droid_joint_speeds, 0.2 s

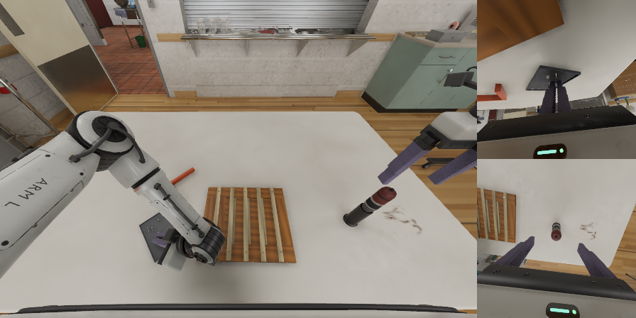R joints 76 81 -58 112 -85 108 -149, 369 -414 275, 0 0 -100, 0 -100 0, 114. L joints 85 3 -143 112 73 -95 14, 305 264 22, 21 76 -62, -96 27 0, 6. Torso joints 381. Base. Head 0 48. Camera 149 0 588, 67 0 -74, 0 -100 0

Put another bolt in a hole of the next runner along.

[0.00, 0.00, 0.00, 0.00, 0.00, 0.00, 0.00, 0.11, 0.20, 0.10, 0.15, 0.19, 0.07, 0.00, -0.02, 1.00, 0.000, 0.000, 0.000, 0.00, 0.00, 0.00]
